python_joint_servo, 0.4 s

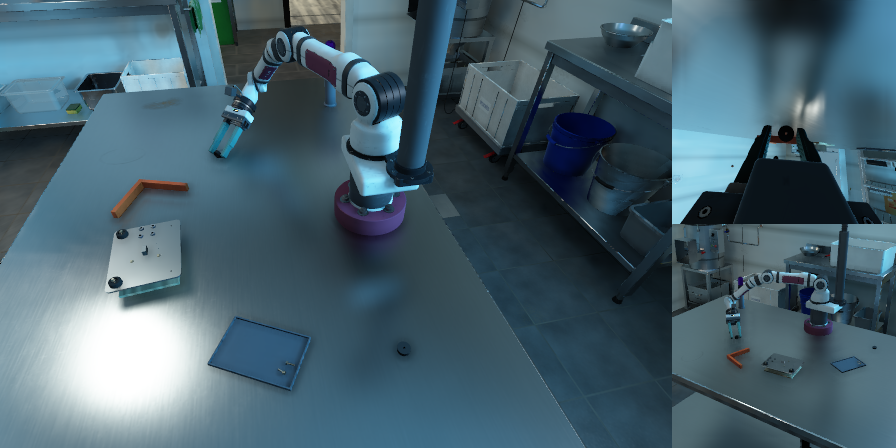R joints 65 80 51 21 100 13, 363 -328 15, 56 62 -55, -74 67 0, 36. Camera 218 646 588, -15 -72 -68, -98 20 0
arm.servo_j([1.130, 1.402, 0.893, 0.359, 1.743, 0.233])
arm.gripper.move(0.036)

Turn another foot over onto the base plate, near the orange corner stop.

arm.servo_j([1.127, 1.393, 0.902, 0.357, 1.730, 0.244])
arm.gripper.move(0.032)
